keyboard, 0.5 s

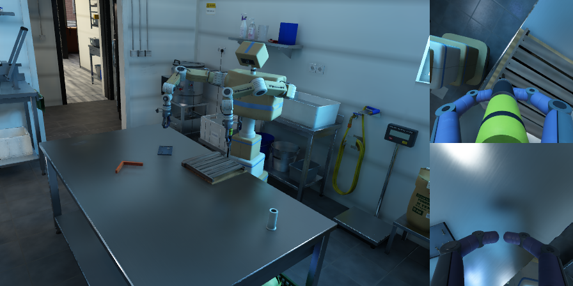R -311 804 2265, -1 100 0, 30 0 95, 6, tips 0 -12 130, 0 11 131. L 143 731 1898, 13 99 -1, -27 2 -96, 24, tips 0 22 130, 0 -18 130. Base. Camera 894, 3 37 93, 100 -7 0

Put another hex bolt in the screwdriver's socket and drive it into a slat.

R> x1 L> r8 x15
